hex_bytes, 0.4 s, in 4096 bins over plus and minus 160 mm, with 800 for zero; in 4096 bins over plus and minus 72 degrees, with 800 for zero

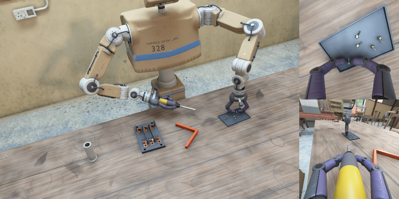R 28 953 1169, 94 29 -19, -18 -6 -98, 26, tips 0 -22 145, 0 21 146. L 373 1022 1130, 0 100 1, -100 0 6, 14, tips 0 16 130, 0 -15 130. Base. Camera 1025, -7 61 79, 99 12 0

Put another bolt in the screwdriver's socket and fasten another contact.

7C579A8537D582B850E9C8008008008008008007F67FB8127FF7FF7F6E2F800800800800800800800800800
